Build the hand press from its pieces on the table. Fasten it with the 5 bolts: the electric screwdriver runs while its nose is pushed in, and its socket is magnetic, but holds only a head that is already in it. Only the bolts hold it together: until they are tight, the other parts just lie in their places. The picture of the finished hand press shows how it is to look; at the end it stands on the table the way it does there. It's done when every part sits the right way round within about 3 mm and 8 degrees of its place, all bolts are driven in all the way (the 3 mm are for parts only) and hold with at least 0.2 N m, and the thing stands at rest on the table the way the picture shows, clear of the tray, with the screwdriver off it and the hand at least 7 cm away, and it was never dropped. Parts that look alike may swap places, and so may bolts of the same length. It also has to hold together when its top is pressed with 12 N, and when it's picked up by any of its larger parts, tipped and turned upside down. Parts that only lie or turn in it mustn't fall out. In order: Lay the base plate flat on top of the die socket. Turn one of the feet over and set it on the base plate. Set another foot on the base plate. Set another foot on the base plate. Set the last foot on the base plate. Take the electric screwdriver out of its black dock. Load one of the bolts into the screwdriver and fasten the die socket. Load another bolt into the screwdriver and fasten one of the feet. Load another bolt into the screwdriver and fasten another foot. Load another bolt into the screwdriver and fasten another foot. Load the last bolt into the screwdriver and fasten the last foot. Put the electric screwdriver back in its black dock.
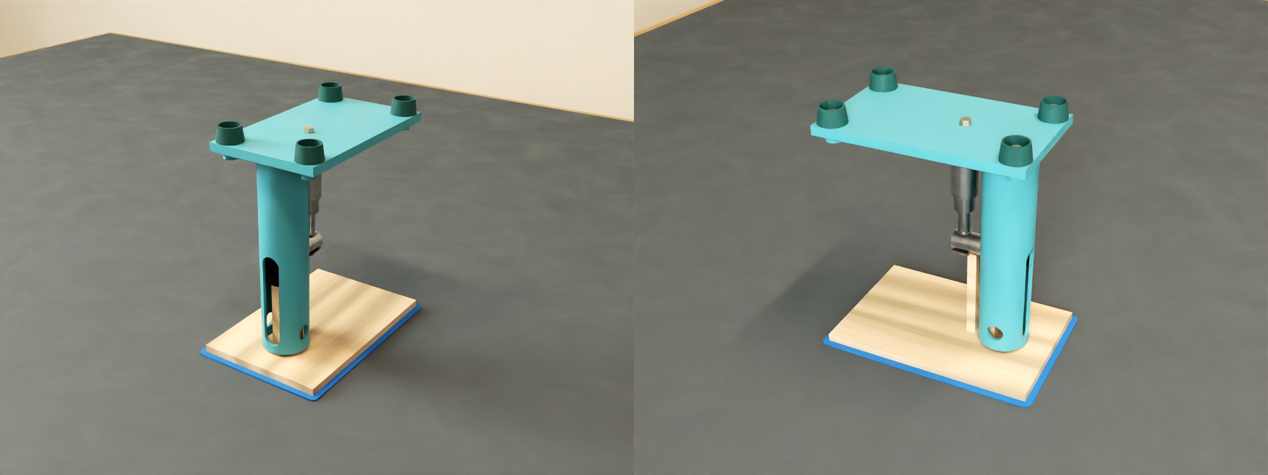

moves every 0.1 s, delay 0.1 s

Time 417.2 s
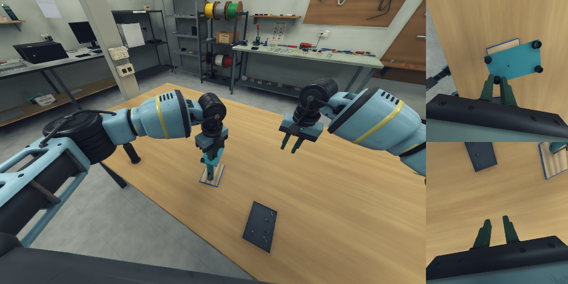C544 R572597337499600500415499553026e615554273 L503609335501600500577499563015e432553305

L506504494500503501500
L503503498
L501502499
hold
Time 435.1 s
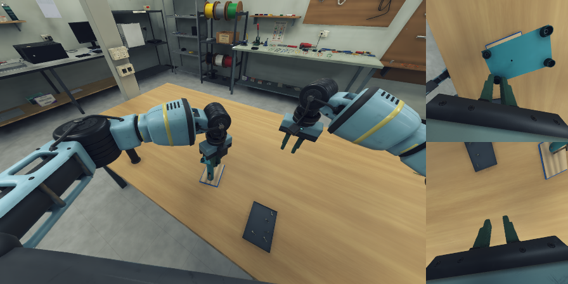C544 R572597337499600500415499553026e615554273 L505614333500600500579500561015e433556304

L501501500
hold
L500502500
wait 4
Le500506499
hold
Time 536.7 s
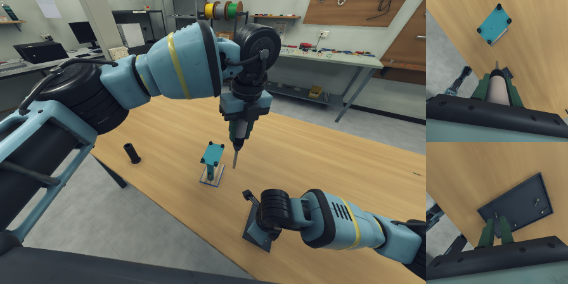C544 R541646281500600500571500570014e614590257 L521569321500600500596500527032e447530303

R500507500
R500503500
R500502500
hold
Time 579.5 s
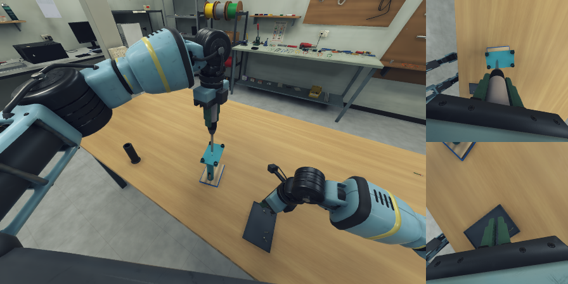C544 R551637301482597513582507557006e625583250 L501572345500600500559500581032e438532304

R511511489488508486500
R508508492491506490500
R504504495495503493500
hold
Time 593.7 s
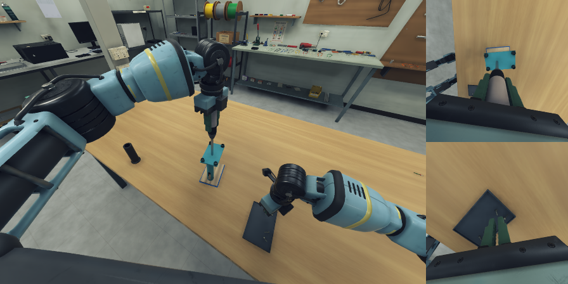C544 R555641297499600500587500549006e620584255 L501578345500600500559500581032e437537305

hold
L500506500
R500500501 L500507500
L500508500
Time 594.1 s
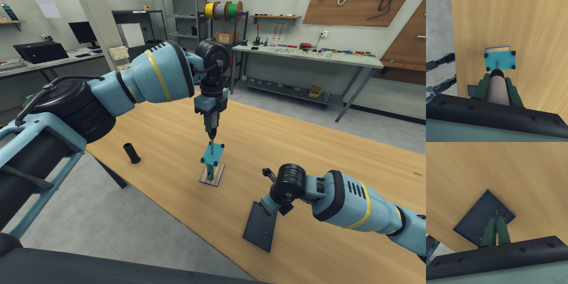C544 R555641297499600500587500549006e620584256 L501578345500600500559500581032e437537305

L500508500500501500500
hold
L500508501
L500509501
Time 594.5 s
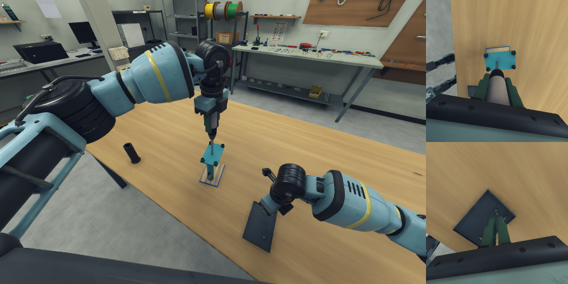C544 R555641297499600500587500549006e620584256 L501579345500600500560500580032e437537305

hold
hold
hold
hold
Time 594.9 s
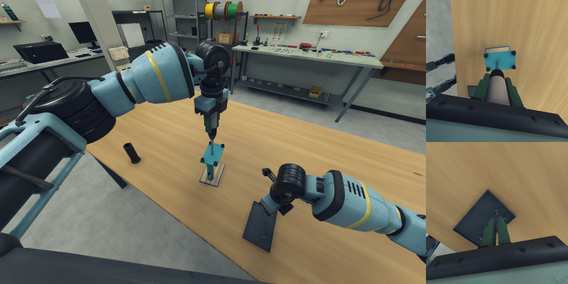C544 R555641297499600500587500549006e620584256 L501579345500600500560500580032e437537305

hold
hold
hold
L500508501500501500500
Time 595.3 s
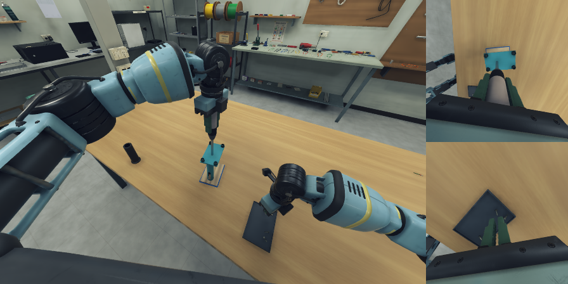C544 R555641297499600500587500549006e620584256 L501579345500600500560500580032e437537305

L500509501
hold
hold
hold
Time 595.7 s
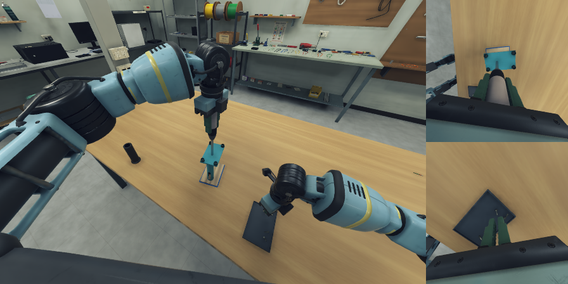C544 R555641297499600500587500549006e620584256 L501579345500600500561500580032e437537305

hold
hold
hold
L500509501
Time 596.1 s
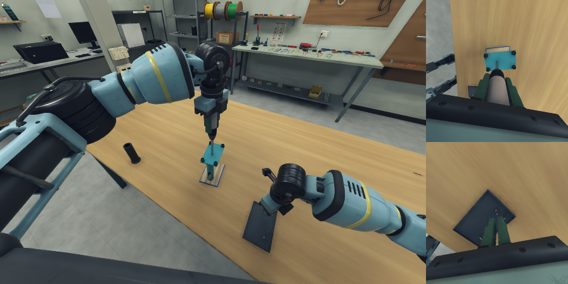C544 R555641297499600500587500549006e620584256 L501579345500600500561500580032e437538305

hold
L500509501500501500500
hold
hold
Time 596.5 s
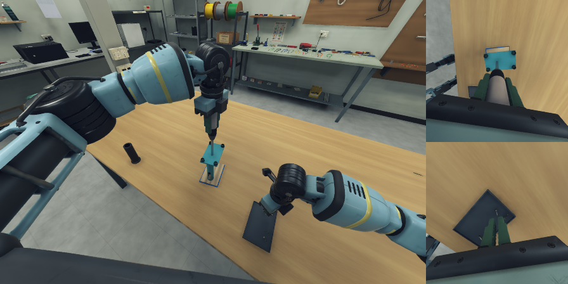C544 R555641297499600500587500549006e620584256 L501579345500600500561500579032e437538305

hold
hold
hold
L500509501
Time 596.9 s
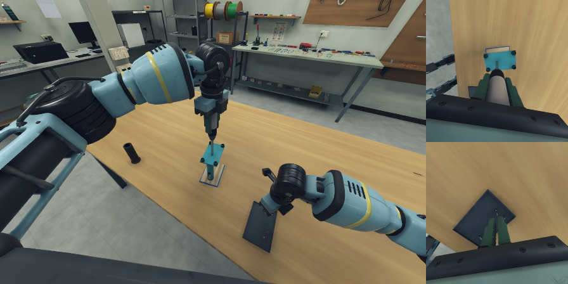C544 R555641297499600500587500549006e620584256 L501579345500600500561500579032e437538305

hold
hold
hold
L500509501499501500500
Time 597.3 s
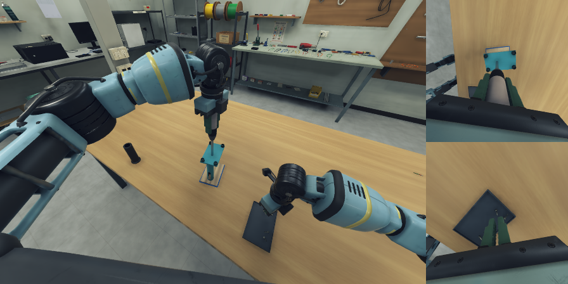C544 R555641297499600500587500549006e620584256 L502580345500600500561500579032e437538305

hold
hold
L500509500
L500509500500501500500
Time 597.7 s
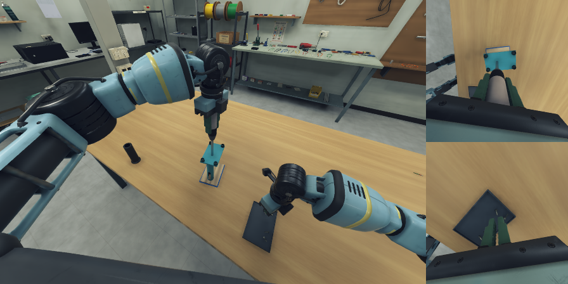C544 R555641297499600500587500549006e620584256 L502580345500600500561500579032e437538305

hold
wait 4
L500509501500501500500
hold
hold
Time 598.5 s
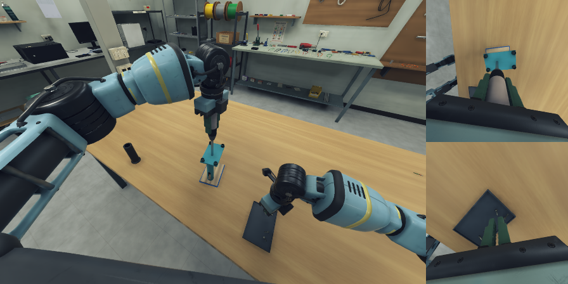C544 R555641297499600500587500549006e620584256 L501580345500600500562500578032e437538305

hold
hold
hold
hold
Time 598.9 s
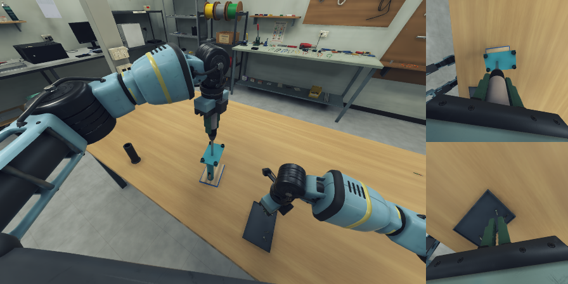C544 R555641297499600500587500549006e620584256 L501580345500600500562500578032e437538305

hold
L500509501500501500500
hold
hold
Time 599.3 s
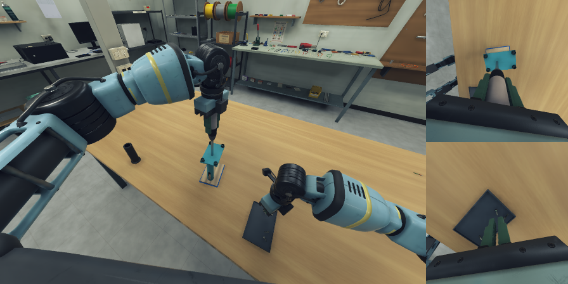C544 R555641297499600500587500549006e620584256 L501580345500600500563500578032e437538305

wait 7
L500509501499501500500
hold
hold
hold
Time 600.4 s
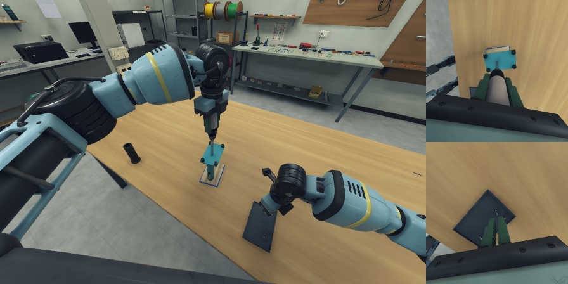C544 R555641297499600500587500549006e620584256 L501580345500600500564500577032e437538305

hold
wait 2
L500509500500501500500
hold
hold
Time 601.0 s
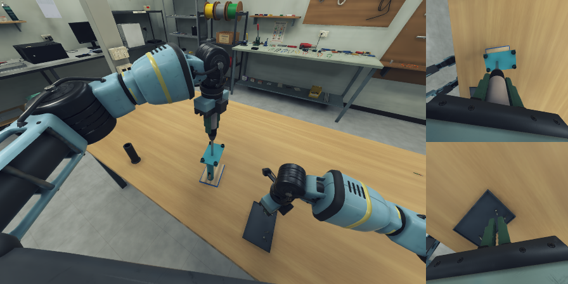C544 R555641297499600500587500549006e620584256 L501580345500600500564500577032e437538305

hold
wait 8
Le500514501
hold
hold
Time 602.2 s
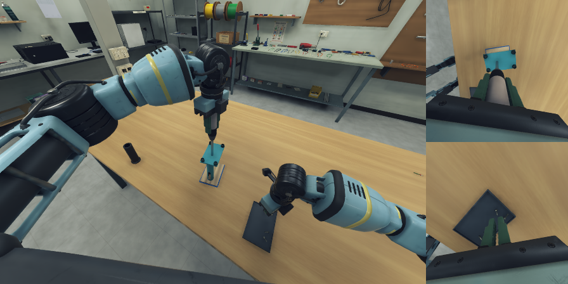C544 R555641297499600500587500549006e620584256 L501579344500600501564500577032e437540305

hold
hold
hold
hold
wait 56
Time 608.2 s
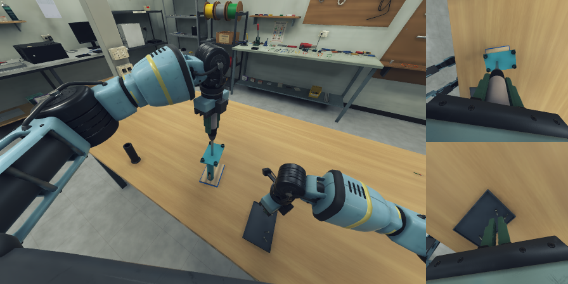C544 R555641297499600500587500549006e620584256 L501579344500600501564500577032e437540305

hold
hold
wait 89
R500501501500500500503
R500502501500498500500
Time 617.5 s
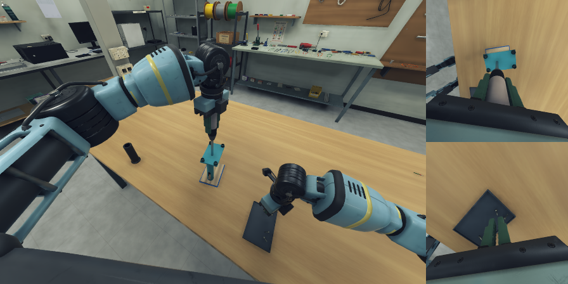C544 R555641297499600500587500549007e620584256 L501579344500600501564500577032e437540305

R501504501500495500500
R501507501500490500500
R501510501500487500500
R501512502500487500500
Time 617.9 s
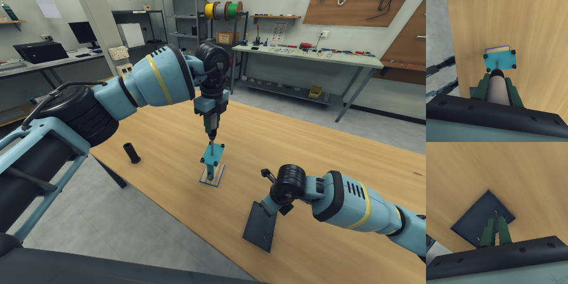C544 R555643298499600500581500558009e620584256 L501579344500600500564500577032e437540305

R501512502500489500500
R500510501500493500500
R500509500
R500506501500499500500
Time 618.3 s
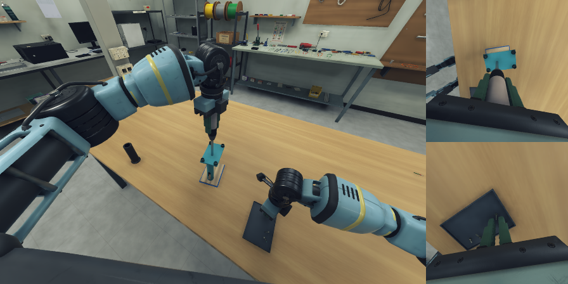C544 R555647298500600500573500569009e619585255 L501579344500600500564500577032e437540305

R500503501
R500502501
hold
R500502501
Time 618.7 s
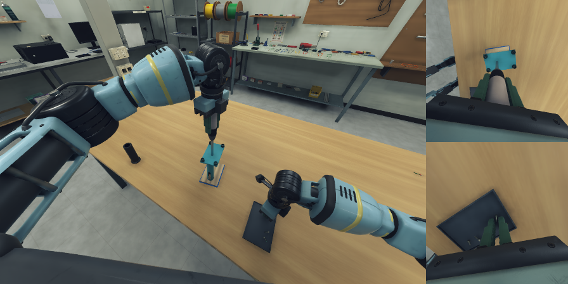C544 R555649298500600500572500569009e619585255 L501579344500600500564500577032e437540305

R500502501500500500491
hold
hold
R500501500
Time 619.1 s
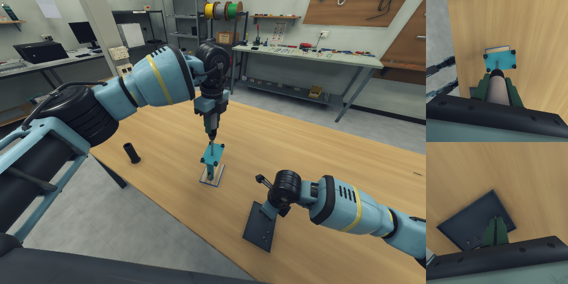C544 R555649298500600501572500569002e619585255 L501579345500600501564499577032e437540305

hold
hold
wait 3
Re496513491
hold
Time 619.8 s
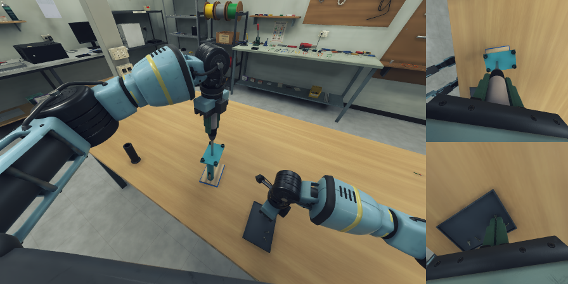C544 R555649298500600501572500569002e619588254 L501579345500600500564500577032e437540305

hold
hold
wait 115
R500499501 L500505501
R500496501 L500501501
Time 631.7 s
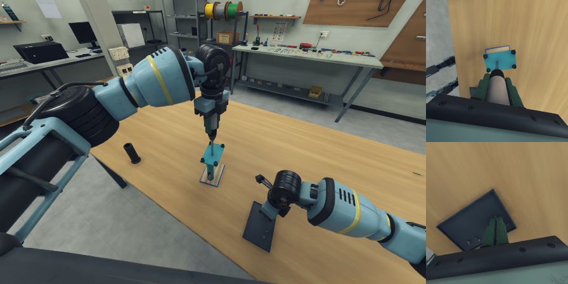C544 R555649298500600500572500569002e618589253 L501580345500600501564500577032e437540305

R499492503501500502500 L500496500500501500500
R496490504502499504500 L501493498500502500500
R493487505504497507500 L504489493500505500500
R491484506506496510500 L509484487499509499500
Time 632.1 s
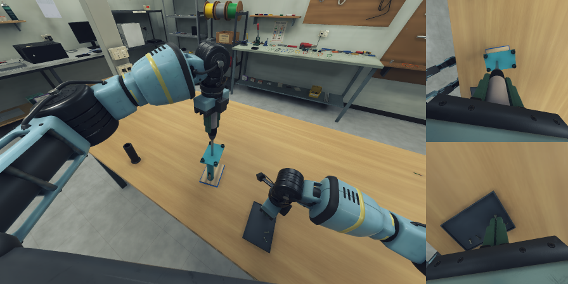C544 R554645299495600503572502570002e620587252 L502578344500600501566500575032e437538305

R488483508508495514500 L516484479499513500500e506484498
R484483510510494517500 L521486474500518500500
R481482513512493520500 L525489470500522500500
R479481515513492522500 L527492468499523500500e514487497
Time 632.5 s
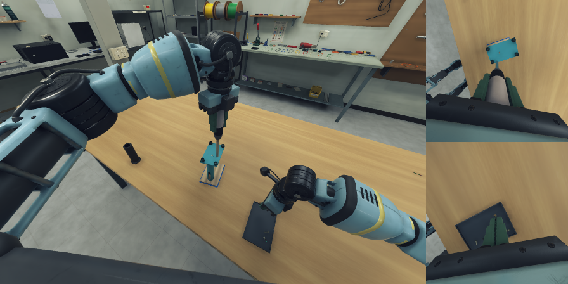C544 R548637303473595515565507576002e624586247 L509571335500600500581500558032e441534304

R478480515514492524500 L524493471499521500500
R479479515514492524500 L519494476500517500500
R479479514514492524500 L513497483500513500500e509496499
R479477514514492524500 L509497490500508500500
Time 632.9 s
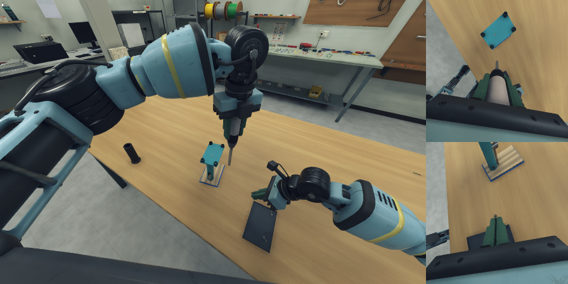C544 R539628310440576527552510585002e627588241 L519569323500600500595500532032e446530303

R479478513514492524500 L504498495499504500500
R480477513514492523500
R481480512513492521500 L500500500
R482481512512493519500
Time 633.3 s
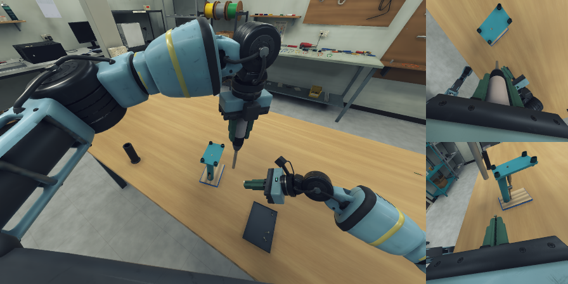C544 R530618315416544531538507592002e624593238 L520568321500600499596500526032e447529303

R484484510510495516500
R486487507508496513500
R488490504506497509500
R491493503503498506500
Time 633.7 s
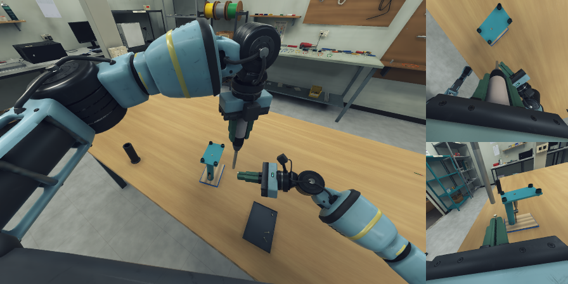C544 R524611319406520529530501595002e616602238 L520568321500600499596500527032e447529303

R494496502501499503500
R496499501
hold
hold
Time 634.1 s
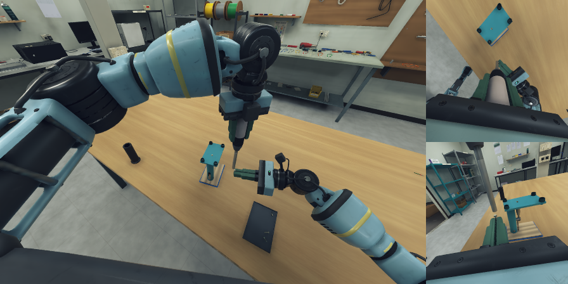C544 R521610320405516528529501596002e614603239 L520568321500600499596500527032e447529303

hold
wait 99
L501499499501500500500
L502500498
L503502497
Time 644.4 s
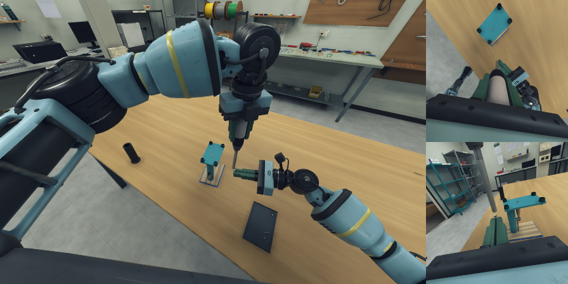C544 R521610320405516528529501596002e614603239 L521568320500600500596500527032e447529303

L502502498
L501502499
hold
L500501500
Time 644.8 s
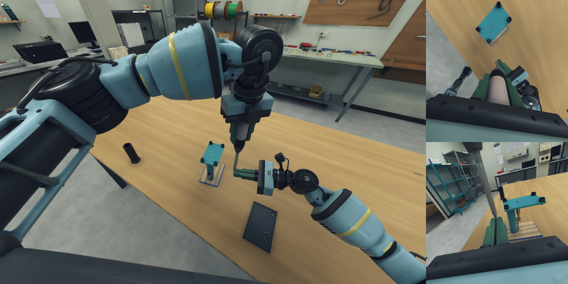C544 R521610320405516528529501596002e614603239 L521570320500600500596500527032e448529303

L500501500500494499500
L500501500500484500500
L500501500500475500500
L500501500501469500500
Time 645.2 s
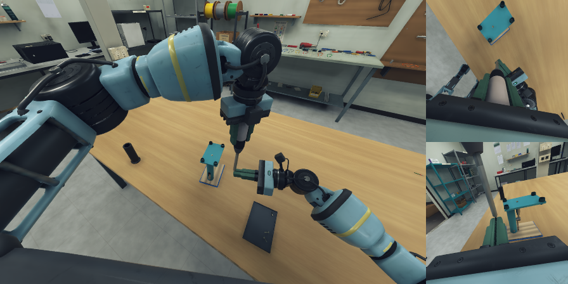C544 R521610320405516528529501596001e614603239 L521570320500600500591500542032e447529303

L500501500500466500500
L500500500500464500500
L500500500500464500500
L500500500500464500500
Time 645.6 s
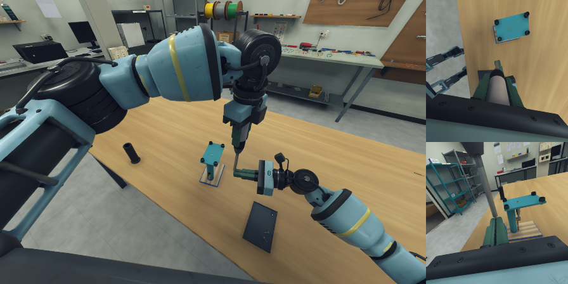C544 R521610320405516528529501596001e614603239 L521571320500600500558500581032e447529303

L500500500500464500500
L500500500501465500500
L500501500501479500500
L500501500500501500500
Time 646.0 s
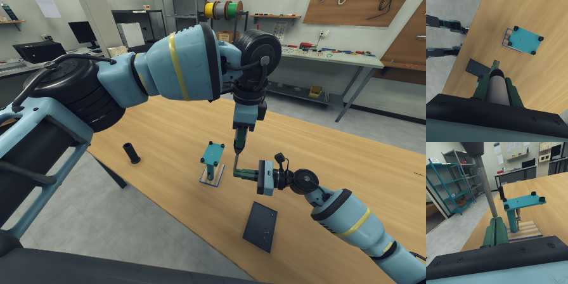C544 R521610320405516528529501596002e614603239 L522571320500600500511499599032e447528303

L500500500500513500500
L500500500500514500500
L500500500500509500500
hold
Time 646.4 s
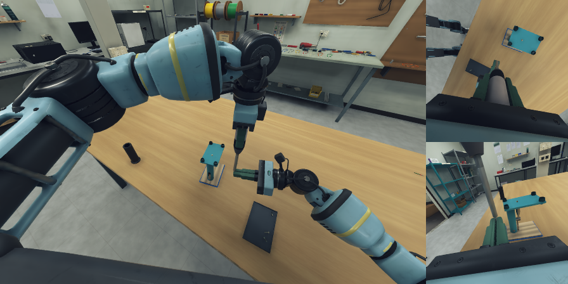C544 R521610320405516528529501596001e614603239 L522571320500600500525500597032e447528303

hold
hold
hold
Le501511502
hold
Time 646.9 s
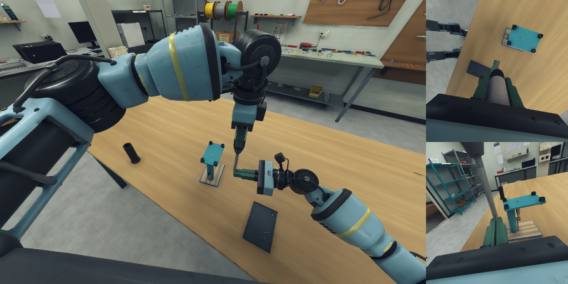C544 R521610320405516528529501596001e614603239 L522571320500600500527500596032e447530303

hold
hold
hold
hold
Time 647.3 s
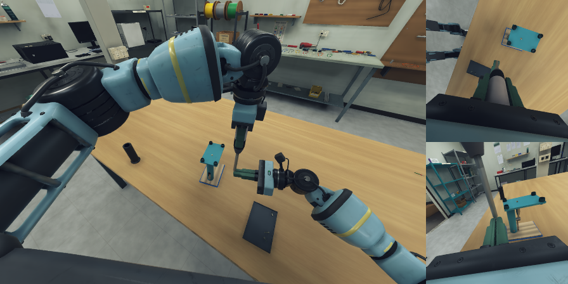C544 R521610320405516528529501596001e614603239 L521571320500600500527500596032e447531303

hold
hold
hold
hold
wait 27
